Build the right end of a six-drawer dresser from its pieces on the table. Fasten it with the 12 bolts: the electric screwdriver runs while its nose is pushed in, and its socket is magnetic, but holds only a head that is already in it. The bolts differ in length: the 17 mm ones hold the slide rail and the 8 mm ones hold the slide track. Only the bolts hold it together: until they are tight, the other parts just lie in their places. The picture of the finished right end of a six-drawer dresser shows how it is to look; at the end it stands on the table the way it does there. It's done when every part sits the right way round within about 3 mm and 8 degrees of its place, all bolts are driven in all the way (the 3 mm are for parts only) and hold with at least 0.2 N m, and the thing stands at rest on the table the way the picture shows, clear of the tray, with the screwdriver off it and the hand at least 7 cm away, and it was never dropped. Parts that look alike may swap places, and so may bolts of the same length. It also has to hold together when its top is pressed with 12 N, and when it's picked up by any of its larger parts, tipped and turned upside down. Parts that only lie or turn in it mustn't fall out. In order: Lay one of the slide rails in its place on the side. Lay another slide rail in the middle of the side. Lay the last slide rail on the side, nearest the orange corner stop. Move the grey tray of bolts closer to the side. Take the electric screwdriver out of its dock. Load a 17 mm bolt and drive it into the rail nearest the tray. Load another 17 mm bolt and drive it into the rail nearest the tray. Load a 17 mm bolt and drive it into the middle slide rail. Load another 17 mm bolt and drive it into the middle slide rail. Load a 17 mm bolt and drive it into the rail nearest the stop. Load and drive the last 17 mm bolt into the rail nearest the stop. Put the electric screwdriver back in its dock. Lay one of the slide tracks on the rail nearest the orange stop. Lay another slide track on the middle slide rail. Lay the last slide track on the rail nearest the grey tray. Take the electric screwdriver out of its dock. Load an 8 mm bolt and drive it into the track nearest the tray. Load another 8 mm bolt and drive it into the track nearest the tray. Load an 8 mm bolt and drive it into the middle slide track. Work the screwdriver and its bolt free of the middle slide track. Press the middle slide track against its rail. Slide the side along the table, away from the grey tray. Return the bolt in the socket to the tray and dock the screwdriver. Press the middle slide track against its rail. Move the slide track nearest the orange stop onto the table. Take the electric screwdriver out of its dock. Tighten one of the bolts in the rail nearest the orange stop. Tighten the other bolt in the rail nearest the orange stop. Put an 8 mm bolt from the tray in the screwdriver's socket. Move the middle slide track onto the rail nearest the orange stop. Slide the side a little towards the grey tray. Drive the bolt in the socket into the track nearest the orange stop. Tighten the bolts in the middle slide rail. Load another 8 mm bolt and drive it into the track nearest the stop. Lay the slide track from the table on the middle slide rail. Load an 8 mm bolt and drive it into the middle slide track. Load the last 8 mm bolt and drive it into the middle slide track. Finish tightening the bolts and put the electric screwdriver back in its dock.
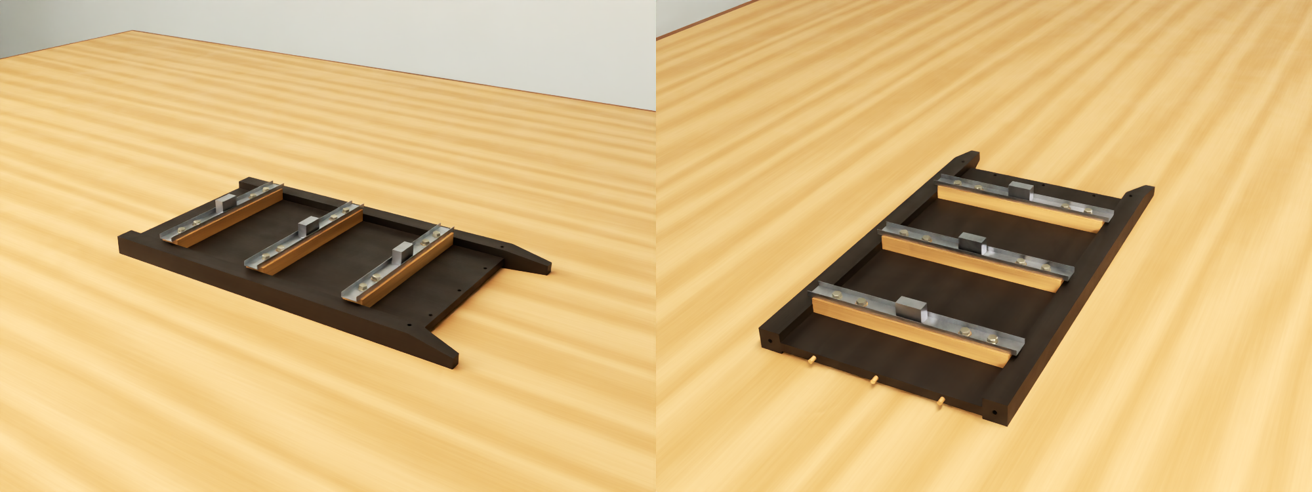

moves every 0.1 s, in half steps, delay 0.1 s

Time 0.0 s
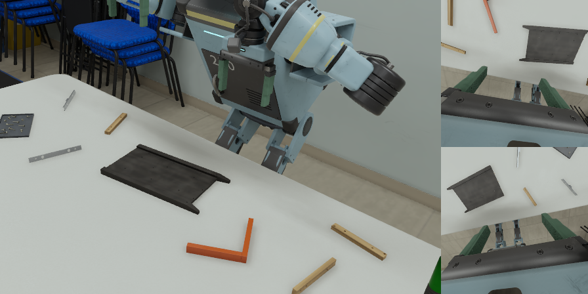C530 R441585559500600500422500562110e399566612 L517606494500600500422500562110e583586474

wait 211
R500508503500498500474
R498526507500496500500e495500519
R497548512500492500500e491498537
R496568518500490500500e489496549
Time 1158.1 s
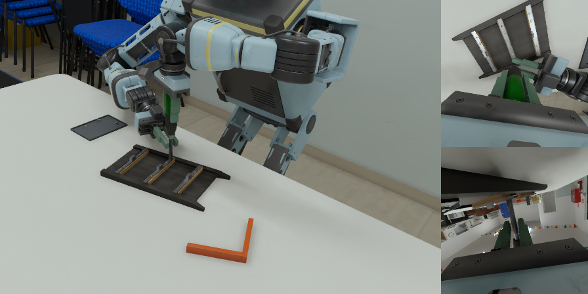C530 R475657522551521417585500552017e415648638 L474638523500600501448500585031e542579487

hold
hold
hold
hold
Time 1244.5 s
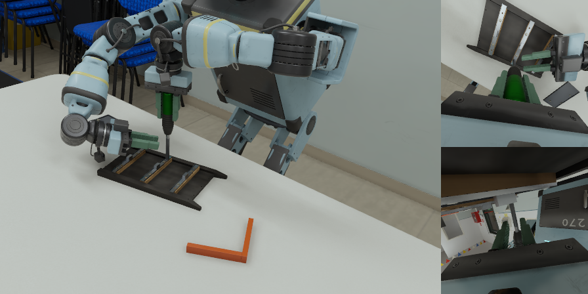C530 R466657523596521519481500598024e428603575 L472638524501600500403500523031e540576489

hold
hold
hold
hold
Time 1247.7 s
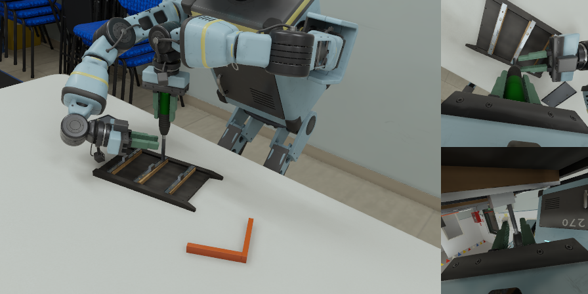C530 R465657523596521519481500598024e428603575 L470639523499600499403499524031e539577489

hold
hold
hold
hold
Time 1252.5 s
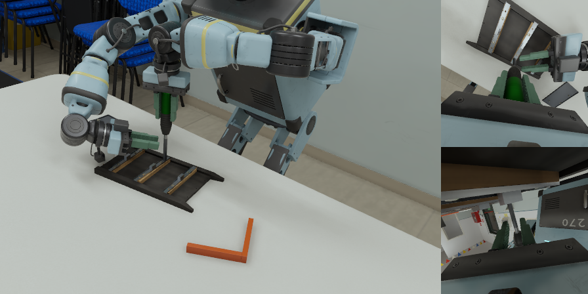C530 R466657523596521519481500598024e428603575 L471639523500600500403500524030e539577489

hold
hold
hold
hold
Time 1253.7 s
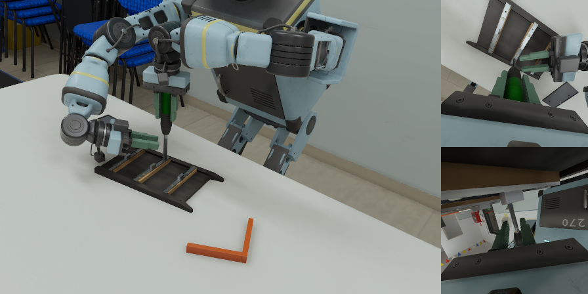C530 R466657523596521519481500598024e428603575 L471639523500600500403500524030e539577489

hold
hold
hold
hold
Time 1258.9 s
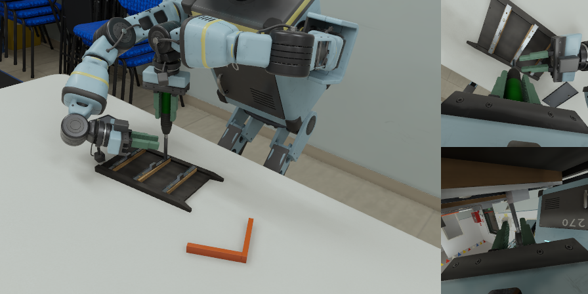C530 R466657523596521519481500598024e428603575 L470638523500600499403500524031e539577489

hold
hold
hold
hold
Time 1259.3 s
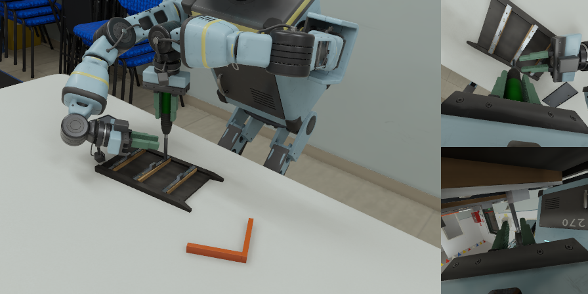C530 R466657523596521519481500598024e428603575 L470638523500600499403500523031e539577489

hold
hold
L500504500
L500502500
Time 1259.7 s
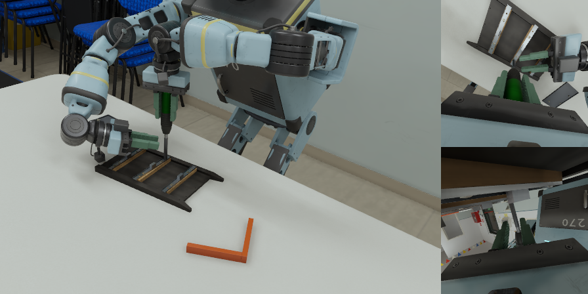C530 R466657523596521519481500598024e428603575 L470638523500600500403500524031e539577489

hold
hold
hold
hold
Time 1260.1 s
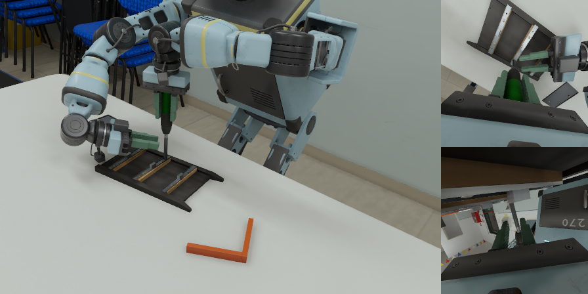C530 R466657523596521519481500598024e428603575 L470638523500600499403500524031e539577489

hold
hold
hold
hold
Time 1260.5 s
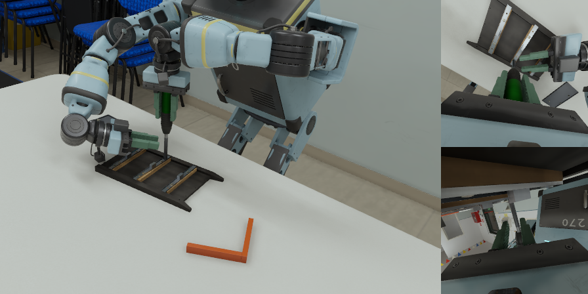C530 R466657523596521519481500598024e428603575 L470638524500600499403500524030e539577489

hold
hold
hold
hold
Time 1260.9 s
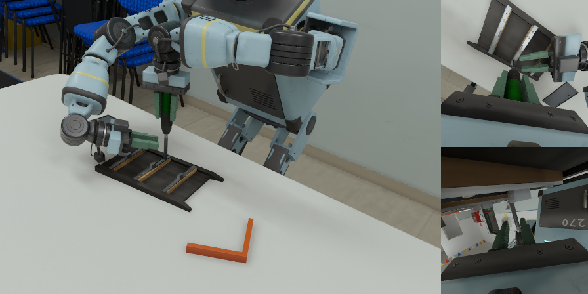C530 R466657523596521519481500598024e428603575 L470638523500600499403500524031e539577489

hold
hold
hold
hold
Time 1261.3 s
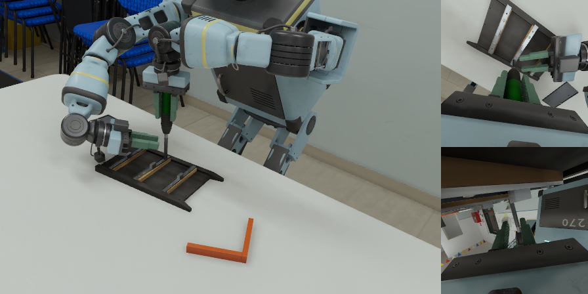C530 R466657523596521519481500598024e428603575 L470638523500600500403500524031e539577489

hold
hold
hold
hold
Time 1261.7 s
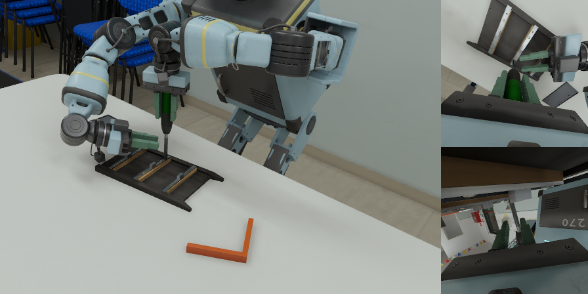C530 R466657523596521519481500598024e428603575 L470639524500600499403500523030e539577489

hold
hold
hold
hold
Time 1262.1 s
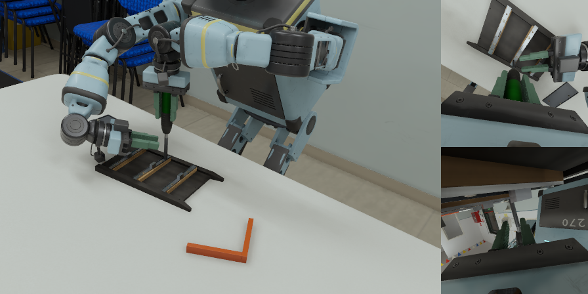C530 R466657523596521519481500598024e428603575 L470639523500600499403500524030e539577489

hold
hold
hold
hold
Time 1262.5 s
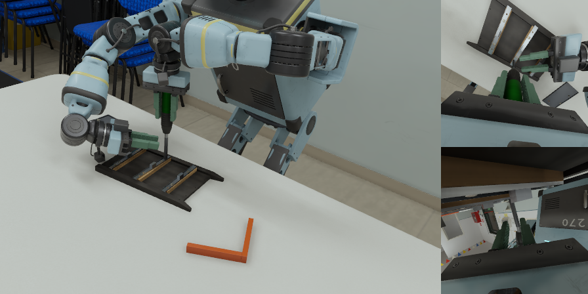C530 R466657523596521519481500598024e428603575 L470639523500600499403500524031e539577489

hold
hold
hold
hold
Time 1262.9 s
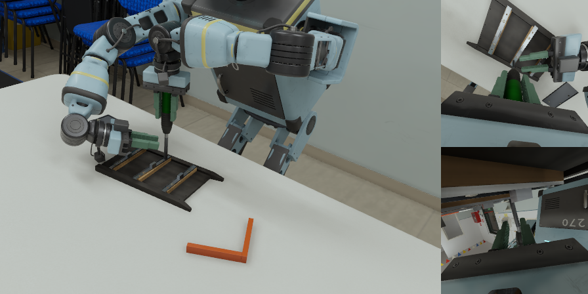C530 R466657523596521519481500598024e428603575 L471639523500600499403500523031e539577489

hold
hold
R500502503
R502502506
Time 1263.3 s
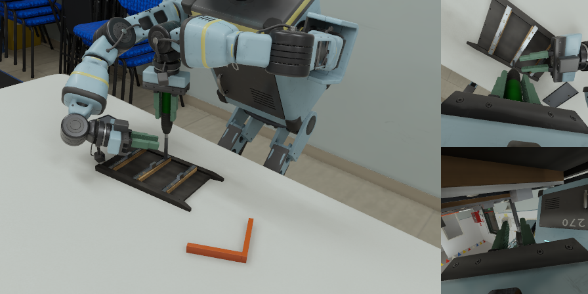C530 R466657523596521519481500598024e428603575 L470638523500600499403500524030e539577489

R508502507
R514500505
R517500502
R516500500
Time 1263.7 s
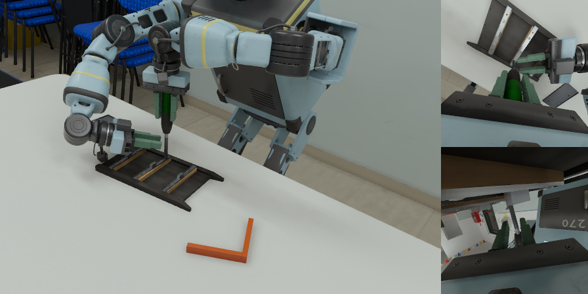C530 R468657525596521519481500598024e427602576 L470638523500600499403500524031e539577489

R515500503
R514500505
R508500501
R503500500
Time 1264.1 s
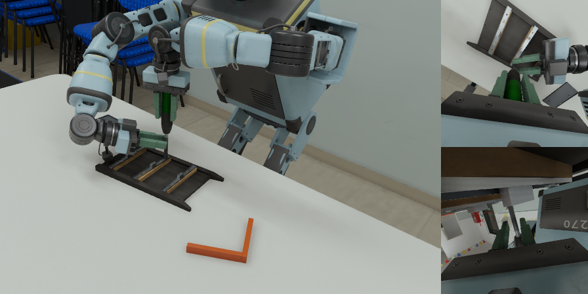C530 R471657525596521519481500598024e427600576 L470638523500600499403500524031e539577489

hold
hold
R500500500
hold
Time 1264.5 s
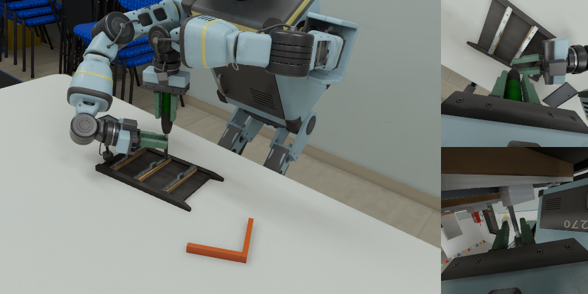C530 R471657525596521519481500598024e427600576 L471638523500600499403500524030e539577489

hold
hold
hold
hold
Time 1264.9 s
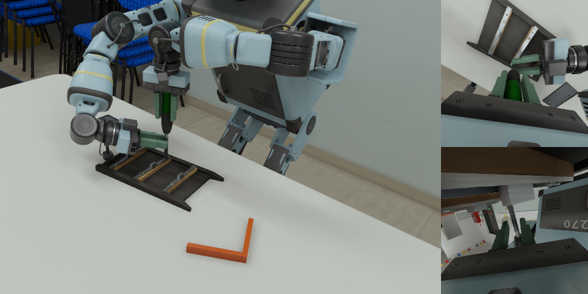C530 R471657525596521519481500598024e427599576 L471638523500600499403500524030e539577489

hold
hold
hold
hold
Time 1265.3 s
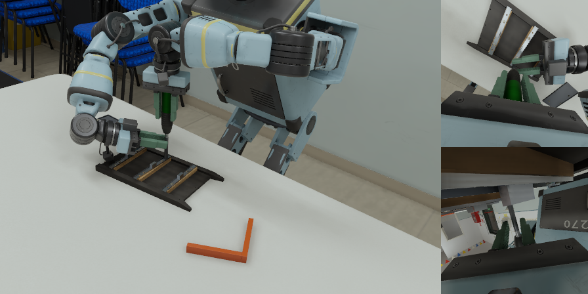C530 R471657525596521519481500598024e427599576 L471638523500600499403501523031e539577489

hold
hold
hold
hold
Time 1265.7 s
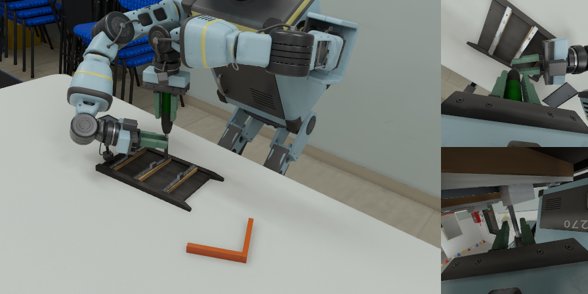C530 R471657525596521519481500598024e427599576 L471638523500600499403501523030e539577489

hold
hold
hold
hold
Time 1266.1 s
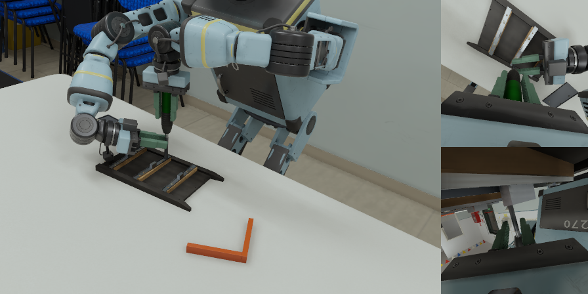C530 R471657525596521519481500598024e427599576 L471638523500600499403501524030e539577489

hold
hold
hold
hold
